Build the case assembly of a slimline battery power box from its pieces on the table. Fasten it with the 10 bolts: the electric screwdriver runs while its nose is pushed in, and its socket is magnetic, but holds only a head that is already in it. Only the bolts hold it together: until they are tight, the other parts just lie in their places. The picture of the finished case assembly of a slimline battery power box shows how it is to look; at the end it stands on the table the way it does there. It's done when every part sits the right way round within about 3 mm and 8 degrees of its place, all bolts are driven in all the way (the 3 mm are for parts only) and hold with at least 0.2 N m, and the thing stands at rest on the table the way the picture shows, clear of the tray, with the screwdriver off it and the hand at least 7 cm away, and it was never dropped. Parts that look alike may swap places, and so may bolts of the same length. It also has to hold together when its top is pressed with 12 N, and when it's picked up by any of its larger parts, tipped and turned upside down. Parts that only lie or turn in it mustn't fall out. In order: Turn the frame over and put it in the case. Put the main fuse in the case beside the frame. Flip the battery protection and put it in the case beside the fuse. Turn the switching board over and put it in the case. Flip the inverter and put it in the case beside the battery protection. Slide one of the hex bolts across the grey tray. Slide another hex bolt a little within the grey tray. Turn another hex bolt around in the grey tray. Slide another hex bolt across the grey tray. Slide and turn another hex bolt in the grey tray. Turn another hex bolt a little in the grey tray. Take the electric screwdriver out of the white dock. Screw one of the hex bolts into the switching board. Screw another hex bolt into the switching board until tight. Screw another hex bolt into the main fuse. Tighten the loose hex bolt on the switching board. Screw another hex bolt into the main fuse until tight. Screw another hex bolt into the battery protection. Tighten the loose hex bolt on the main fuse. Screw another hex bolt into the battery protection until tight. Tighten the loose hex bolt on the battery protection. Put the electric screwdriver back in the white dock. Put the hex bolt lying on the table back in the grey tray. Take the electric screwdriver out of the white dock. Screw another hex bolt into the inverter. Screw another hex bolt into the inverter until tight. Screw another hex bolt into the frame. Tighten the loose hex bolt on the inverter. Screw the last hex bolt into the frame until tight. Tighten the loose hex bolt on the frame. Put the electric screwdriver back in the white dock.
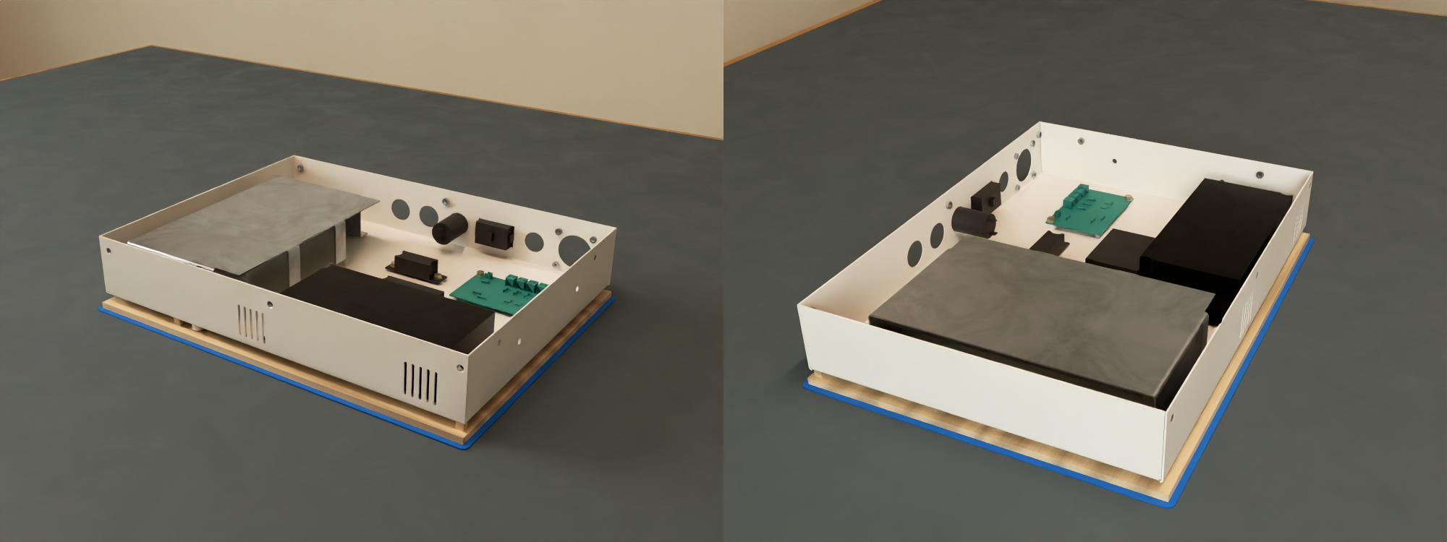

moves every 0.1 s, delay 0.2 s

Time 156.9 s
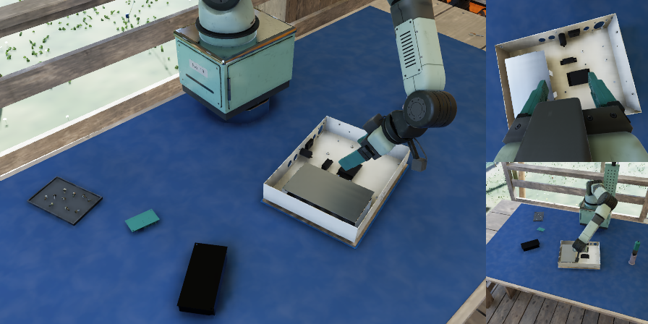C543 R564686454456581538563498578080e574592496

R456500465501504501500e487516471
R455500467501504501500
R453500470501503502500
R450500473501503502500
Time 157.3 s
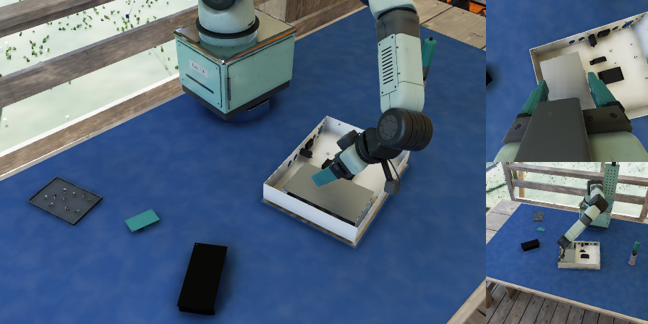C543 R546685439457580542568498574080e568598483

R449500476501504502500e479510473
R448500479501504501500e481516477
R447501482501504501500
R447500484501503502500
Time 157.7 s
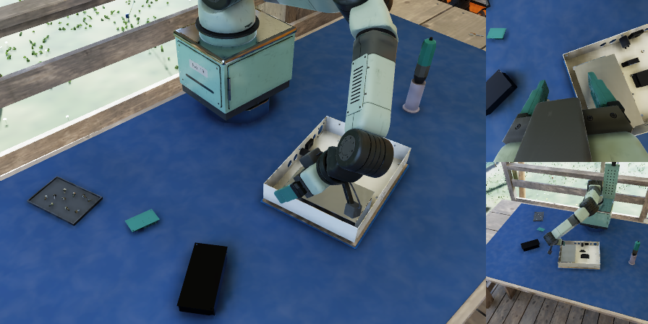C543 R525685427457578545572499570080e559602471

R448498485501503502500
R446498487501504501500
R445499490501504501500e473512480
R443500493501504502500e475518482
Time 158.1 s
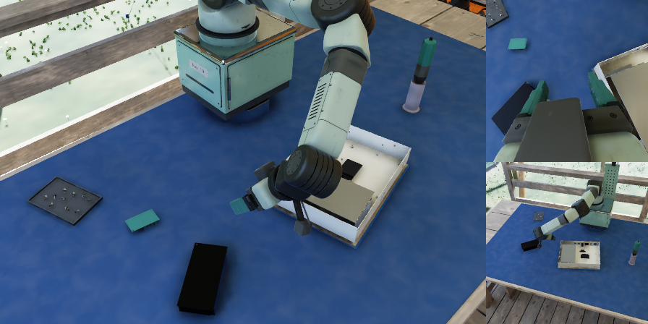C543 R502685421458576549575499566080e547605461

R444500496501503502500
R444500498501503501500
R446501502501503501500
R446508505501504502500
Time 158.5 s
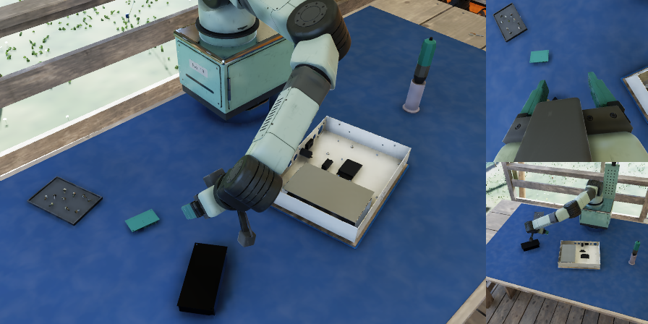C543 R479685418459575553579499562080e535611454

R452520505501504502500
R462530504502504502500
R475536504502504501500
R486537505
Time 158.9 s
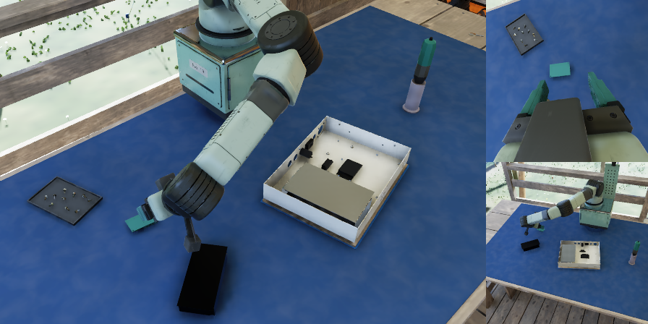C543 R457690420461573557582500557080e521618448

R492529506500501501500
R494520506
R497510503
R499503500
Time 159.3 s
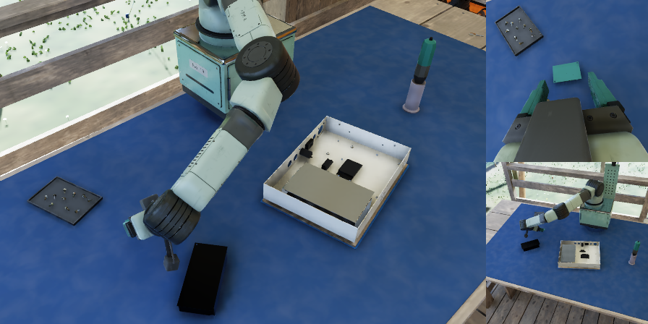C543 R451704422462571559584500554080e516627447

hold
hold
hold
hold
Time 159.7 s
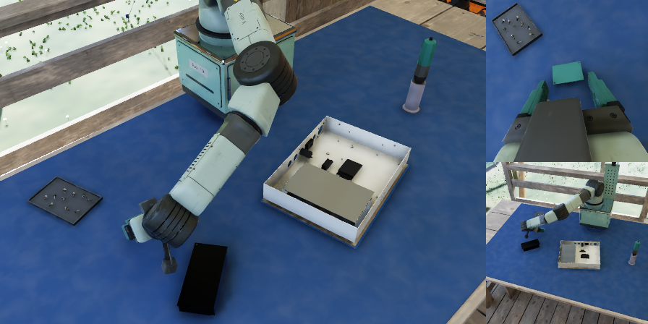C543 R450705422462571559584500554080e515627447

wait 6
R499502502
R497506505
R495508507
R496507506
R498505504
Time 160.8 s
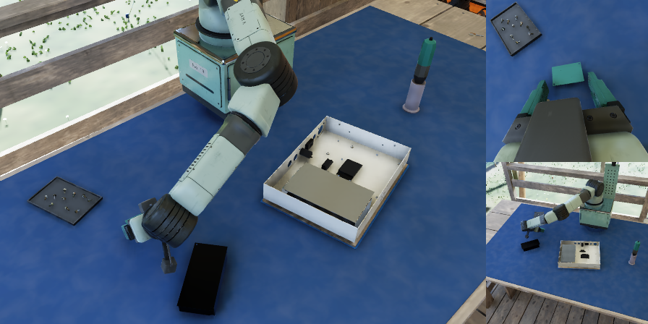C543 R449707424462571559584500554080e515628447

hold
hold
R500500500500500500460
R500500500500500500460
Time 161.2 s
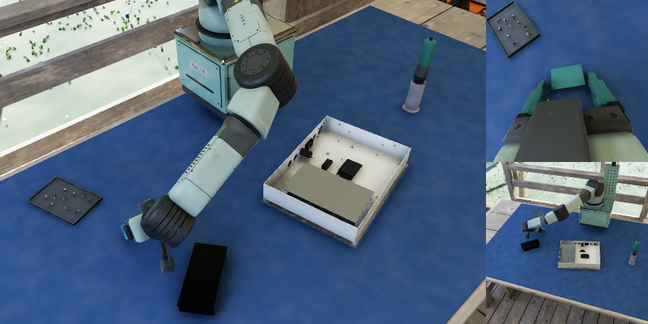C543 R449709425462571559584500554080e515629447

R500500500500500500460
R500500500500500500460
R500500500500500500490
R500500500500500500490
R500499500500500500490
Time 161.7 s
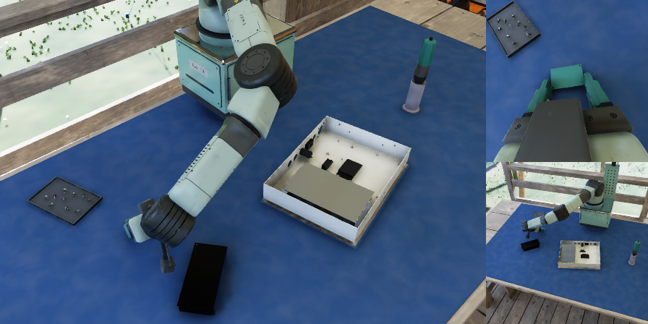C543 R449709425462571559584500554066e515629447

R500498500
R500496500
R500491500
R500486500
R500488500
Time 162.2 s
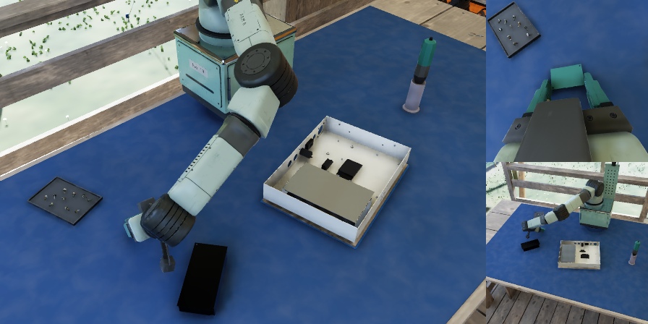C543 R449707425462571559584500554066e516627447

hold
hold
hold
hold
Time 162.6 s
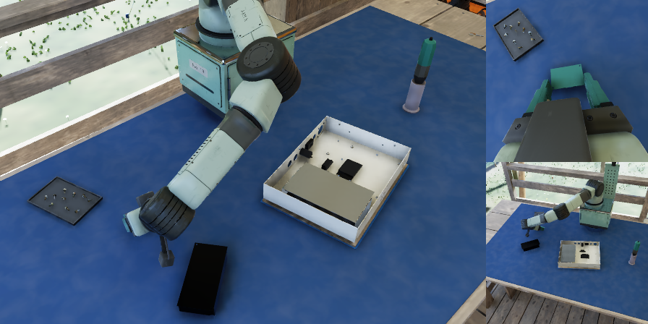C543 R449704425462571559584500554066e517625447

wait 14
R501498500499500501500
R502494500496498503500
R505489500494495506500
R510485499492492508500
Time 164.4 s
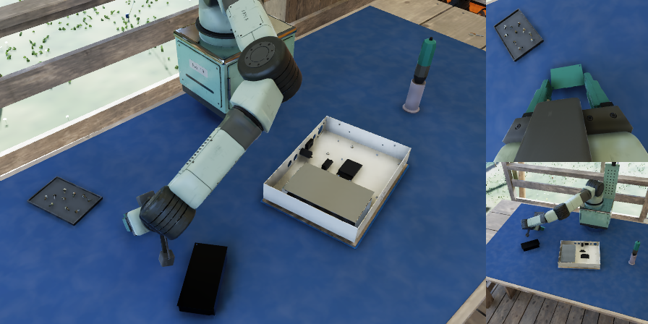C543 R449703425460572557584503555066e519624448

R514482498490489509500
R519483499489487507500e551485523
R523485500489486504500
R526490501490485500500
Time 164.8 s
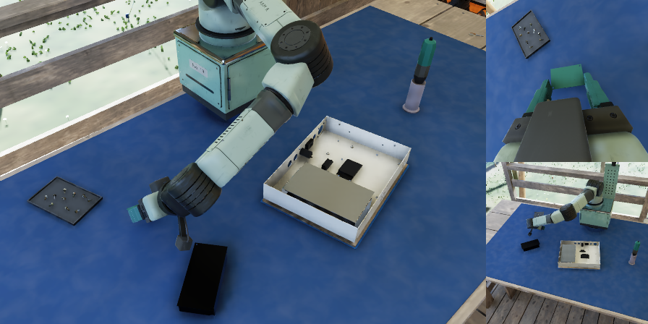C543 R455696425445574540574520565066e538618455

R529495501491484497500
R528498500492485493500
R528499500493486490500
R526499501494488488500
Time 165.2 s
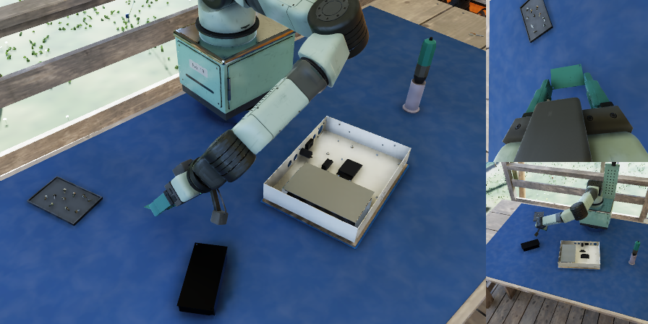C543 R466693425442580516558528576066e552606465

R524499502495489487500
R521499502496489485500
R520499502496490484500
R519499502496491484500
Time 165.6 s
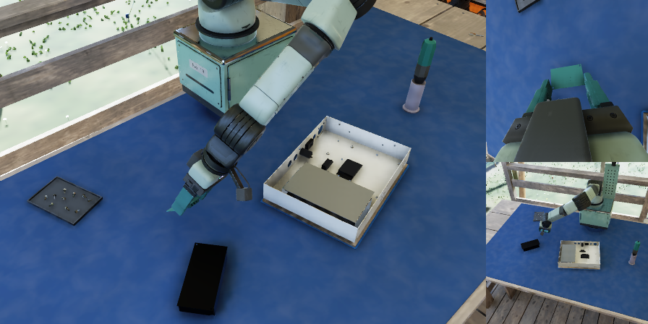C543 R476693426457590500549524584066e548587467

R518499503496492483500
R516499503496493483500
R515499503496493482500
R515499503497493482500
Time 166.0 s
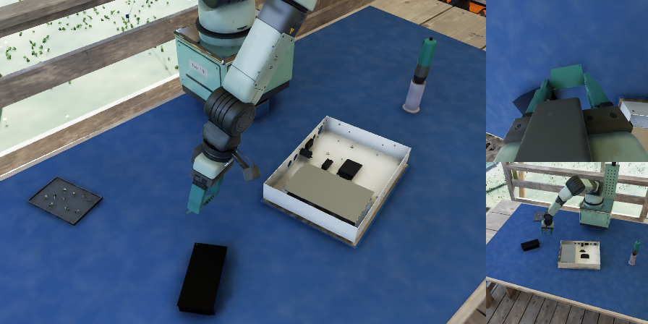C543 R484693427480597490544518588066e528568465

R514499503497493482500
R513500503497494482500
R512500504496495482500
R511500504496495481500
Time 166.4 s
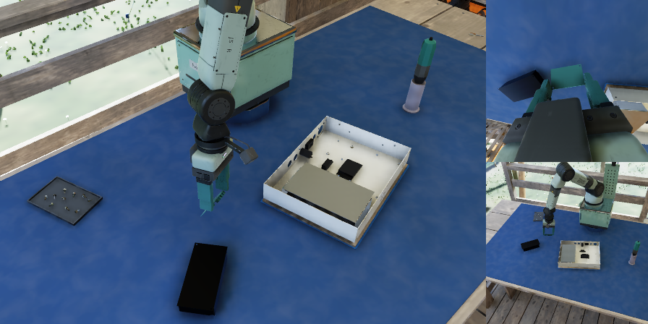C543 R490692428506599485539512591066e499558465

R511500503497494481500e448506503
R511501503497495481500
R510502503497495481500
R508502504497496481500
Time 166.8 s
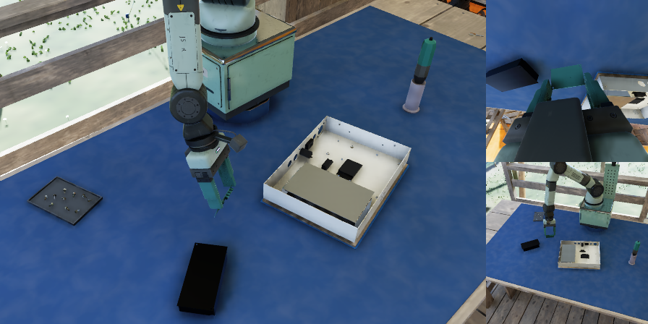C543 R495692429533593481534507594066e475560466

R508503504497496482500
R507504503496496482500
R507505503496496481500
R506505502497496481500
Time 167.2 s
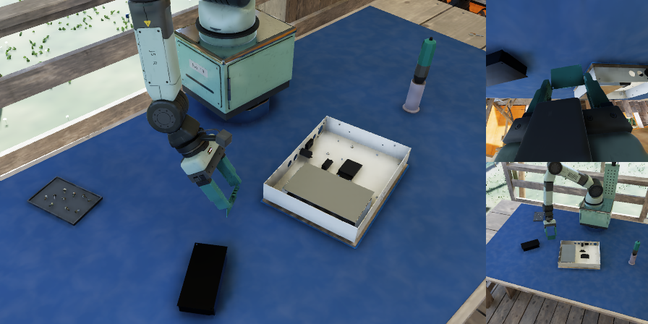C543 R498693431557579480529503595066e461568465

R504507502497496482500
R503510502497496482500
R502511501497497483500
R501510501497498485500
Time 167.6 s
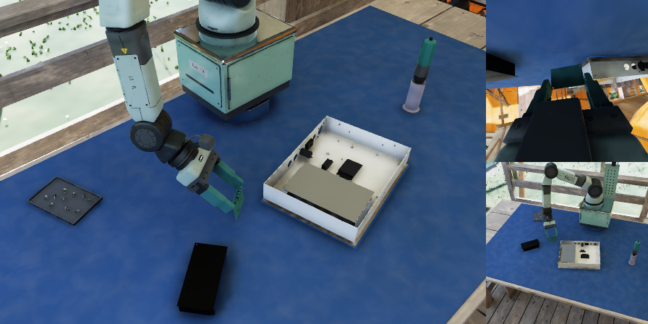C543 R500696432577560480524501597066e450582463

R500510501498498488500
R500511501498498492500
R500511500499499496500
R500507500
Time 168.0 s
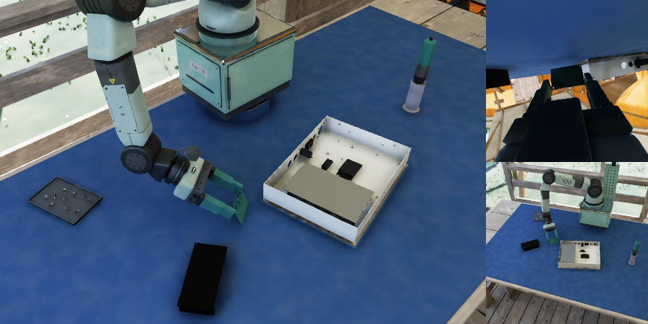C543 R500701432587545481521500598066e444595463

R500502500
hold
hold
hold
hold
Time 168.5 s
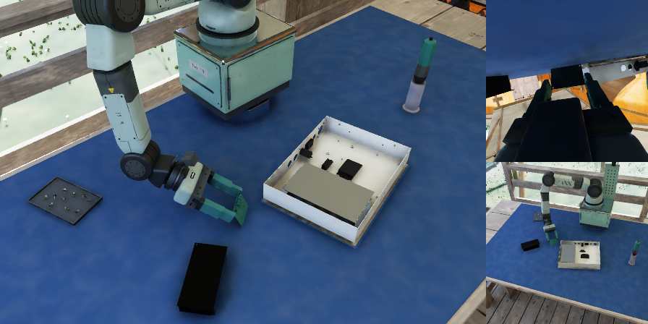C543 R500703432588544481521500598066e443598462

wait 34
R500502500e495502503
R500502500499501500500
R500502499
Re496502502
R500501500
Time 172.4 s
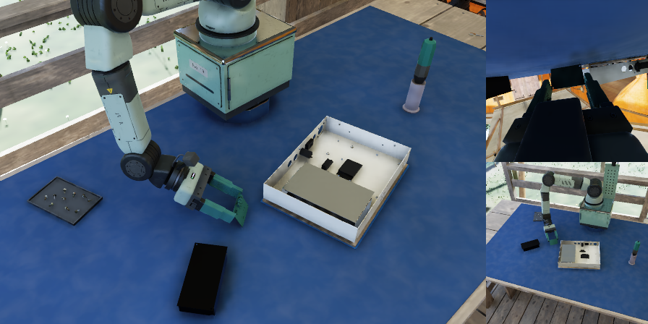C543 R501703432588544480522501598066e442599463

hold
hold
R500501500500500501500
hold
hold
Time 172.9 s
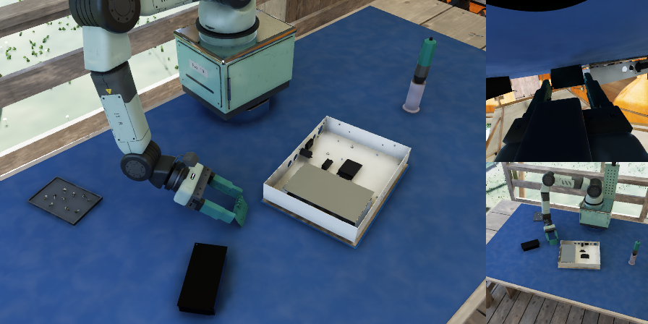C543 R500703432588544480522501598066e441599464

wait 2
R499501501500500502508
R496502501502500507500
R494504502503500512500
R494505501503500514500
R494505501503500515508
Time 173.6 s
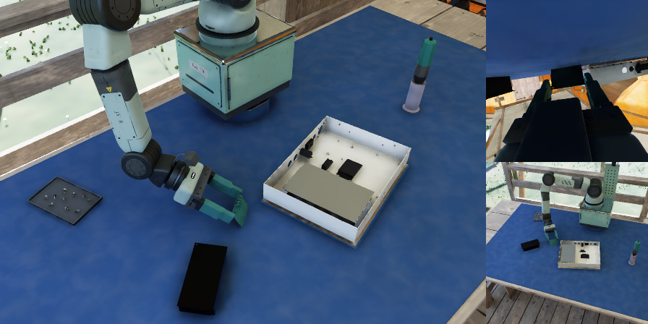C543 R499704432585549481522501598066e443595463

R494505501504500516500
R495505501504500515500
R495505501504500515500
R495505501503500515500
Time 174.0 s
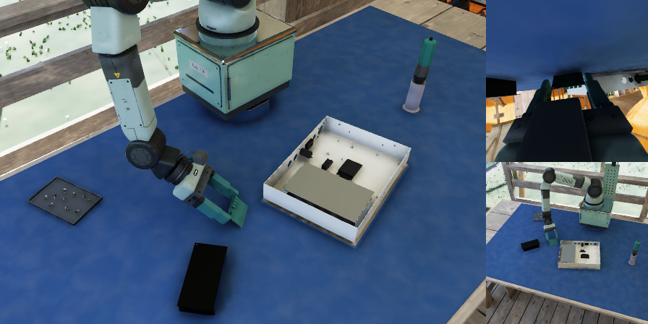C543 R497706433572567483522501598066e450586461

R495505500503500515500
R496505500504500515500
R496504501504500515500
R497504501503500515500
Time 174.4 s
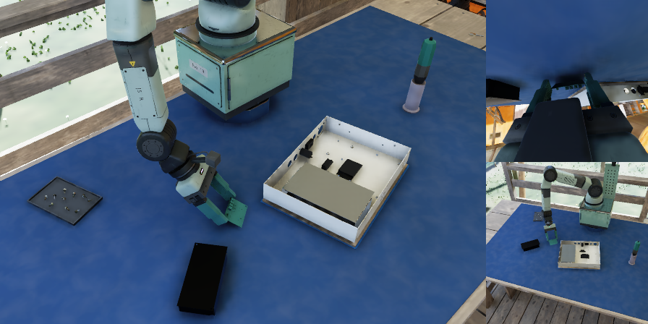C543 R495708433556582487522501598066e460580459

R497504501503500515500
R498503501504500516500
R498502501504500516500
R499502500504500515500
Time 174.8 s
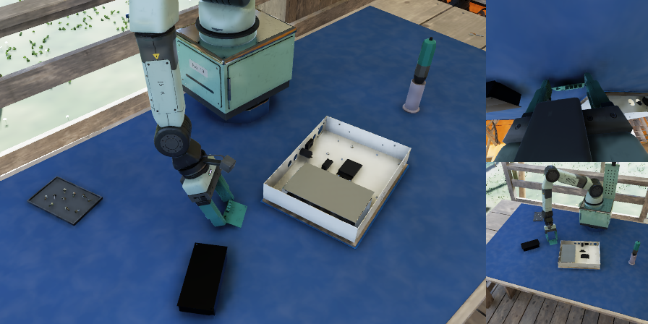C543 R493710433537593491522501598066e473575457

R499502500504500515500
R499502500503500515500
R499502501503500515500
R499502501503500513514
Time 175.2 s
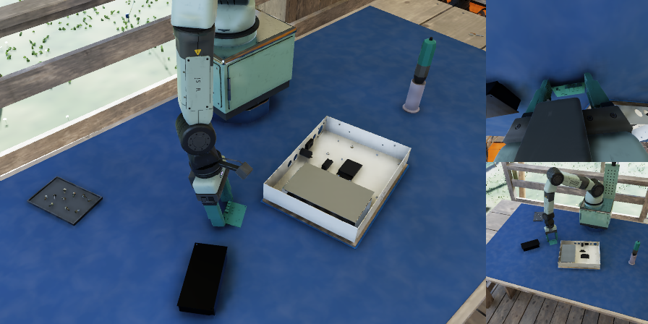C543 R493710434515599497522500597066e495573455

R500502500502500508500
hold
R500500500
hold
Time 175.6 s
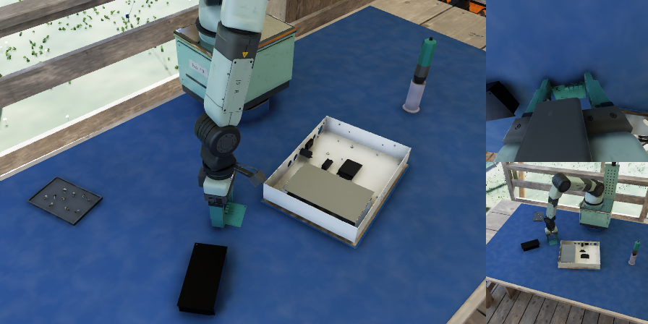C543 R492711434501600500523500597076e510575455

hold
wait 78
R504498499
R511495498
R515495497
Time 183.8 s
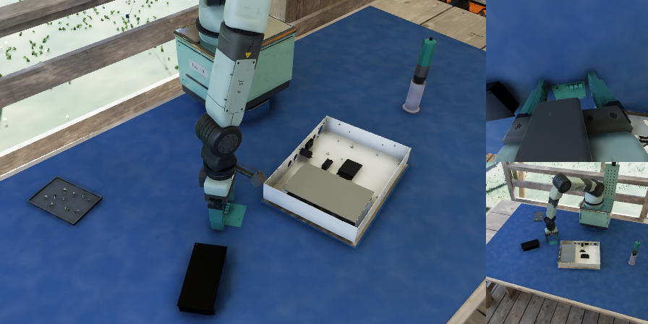C543 R493711434500600500523500597080e511575455

R515498496
R511501497
R505501499
hold
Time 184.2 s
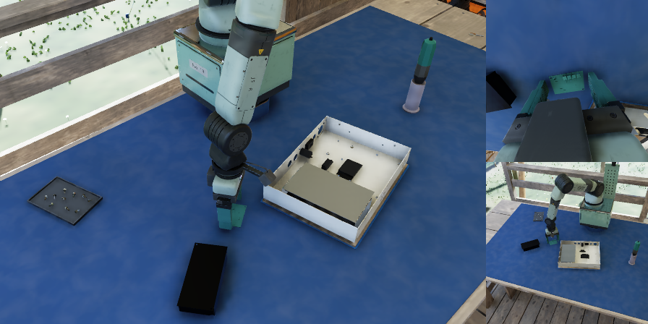C543 R498709432501600500522500597080e517575457

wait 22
R500501500
R500505500
R500506500
hold
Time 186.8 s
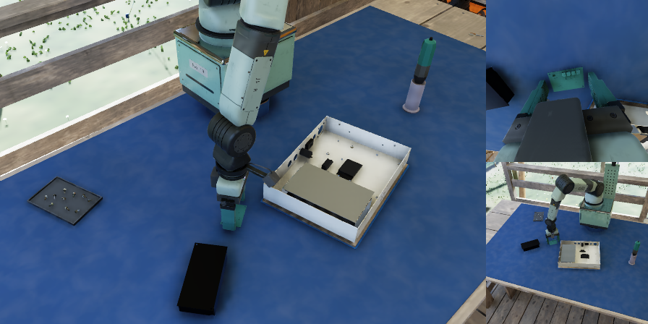C543 R499710432500600500522500597080e516576456

hold
R500501500500500500460
R500501500500501500460
R500501500500501500460
R500501500500500500500
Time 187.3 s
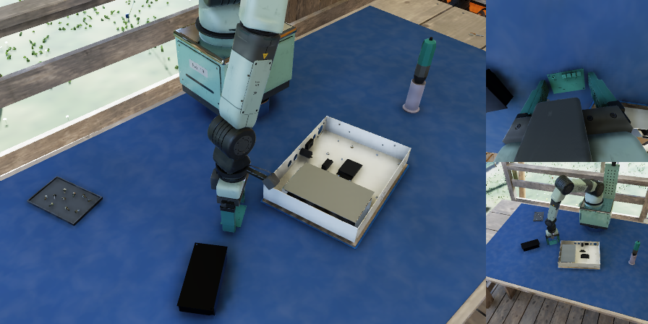C543 R499711432500600500523500597080e516576456

R500501501500500500460
R500501500500500500490
R500501500500500500490
R500499500500500500490
R500496500
R500490500
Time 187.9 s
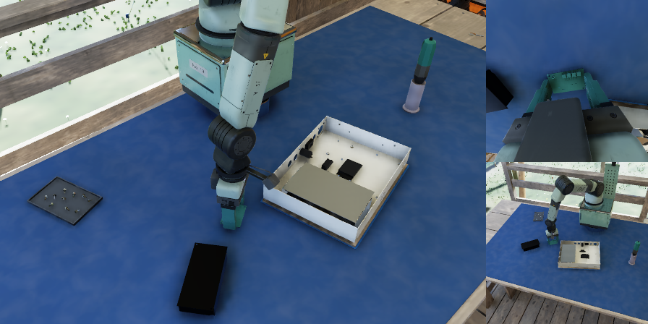C543 R499711432500600500523500597065e517576456

R500486501
R500490500
hold
R500500500
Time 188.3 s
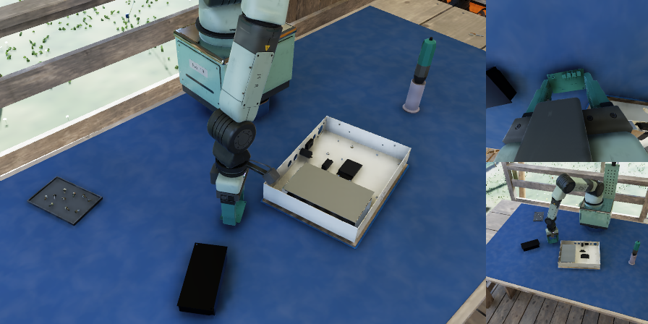C543 R499707432500600500523500597065e518573458

hold
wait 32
R502492501
R506479502500502500500
R513466504500504500500
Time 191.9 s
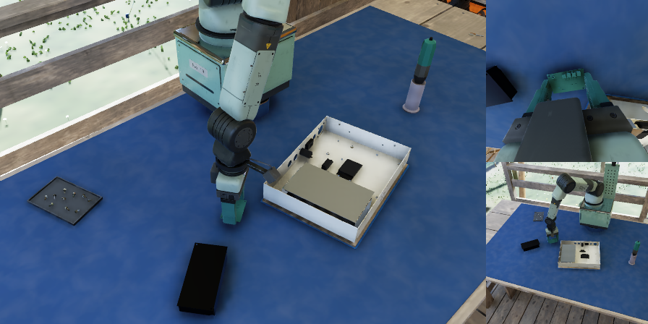C543 R499706433500600500523500597065e519572459

R521460507500505500500
R531466511500505500500
R541477515500506500500
R548489518501506500500
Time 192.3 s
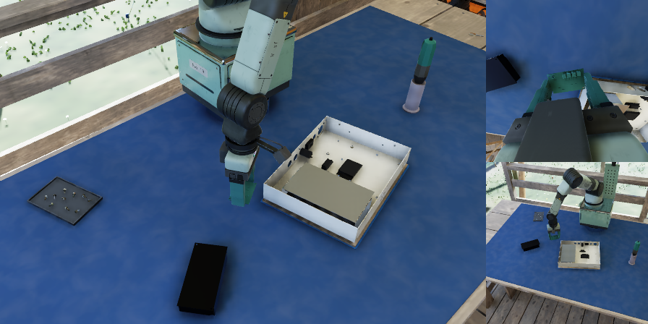C543 R508691435501600499530500595065e528561471

R551495522501505500500
R550499525500505500500
R548499528500505500500
R546500530500505499500
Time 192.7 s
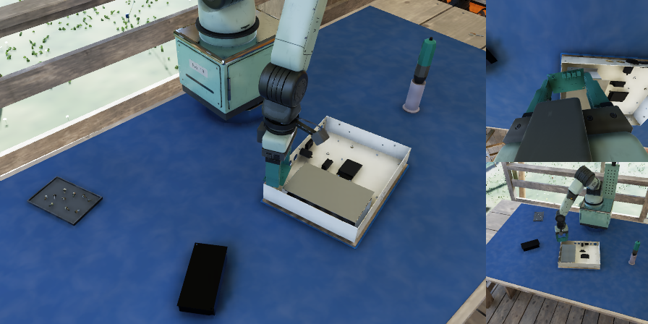C543 R529687445500600500538500593065e542558483

R544501533500505499500
R542501536500505499500
R542500540500505500500
R539499542500505500500
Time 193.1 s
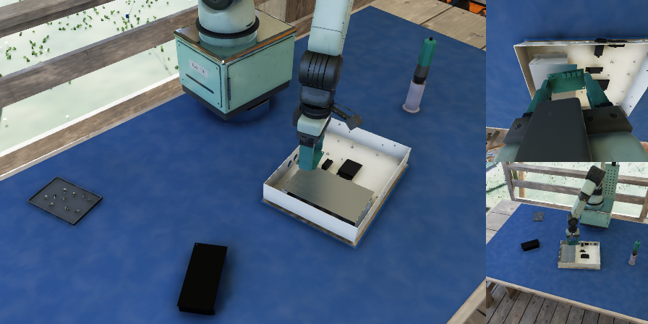C543 R548688458501600500544500590065e552556496

R535500544500505500500
R529509542500505499500
R524521537500506499500
R516530528500505500500
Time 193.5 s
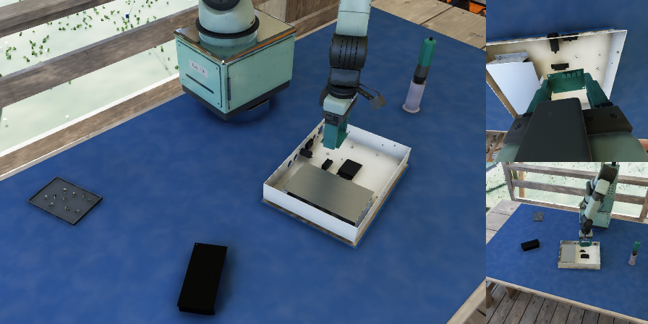C543 R563689476501600499551500586065e559556511

R510534516500504500500
R505531507e507522476
R502523502501502499500e506518482
R501515501
